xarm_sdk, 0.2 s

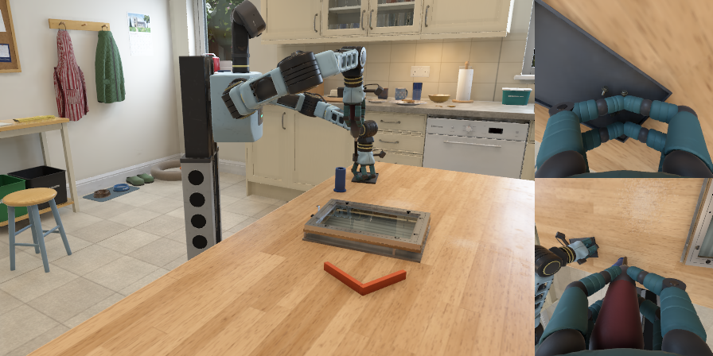R 445 -125 275, 13 26 -96, -35 -89 -29, 6, tips 20 -10 129, 19 12 128, -19 9 128, -19 -11 129. L 530 108 -5, -1 0 -100, 27 -96 0, 0, tips 19 5 108, 19 -5 108, -19 -6 108, -19 6 108. Base. Camera 198 -1501 485, -4 96 -28, 100 3 -1
right.set_servo_cartesian([444.6, -124.5, 275.3, -163.0, -1.1, -21.9])
right.set_gripper_position(44)
right.move_thumb(19.5, -10.4, 128.8)
right.move_index(18.6, 11.7, 128.5)
right.move_middle(-18.6, 9.4, 128.3)
right.move_ring(-18.6, -11.2, 129.1)
left.set_servo_cartesian([529.5, 107.9, -5.3, 180.0, 0.4, 15.7])
left.set_gripper_position(0)
left.move_thumb(18.6, 5.0, 107.9)
left.move_index(18.6, -4.9, 107.9)
left.move_middle(-18.6, -5.8, 108.2)
left.move_ring(-18.6, 6.0, 108.2)
base.move(0.0, 0.0, 0.0)

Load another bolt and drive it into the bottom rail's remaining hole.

right.set_servo_cartesian([444.3, -124.5, 276.4, -163.0, -1.1, -21.9])
right.set_gripper_position(0)
right.move_thumb(18.0, -1.0, 124.5)
right.move_index(20.6, -8.8, 117.5)
right.move_middle(-15.6, -3.6, 122.3)
right.move_ring(-16.6, 8.9, 119.0)
left.set_servo_cartesian([529.7, 107.9, 0.0, 180.0, 0.5, 15.8])
left.move_thumb(18.6, 2.1, 106.6)
left.move_index(18.6, 0.1, 104.8)
left.move_middle(-18.6, 0.2, 104.2)
left.move_ring(-18.6, 0.1, 104.1)
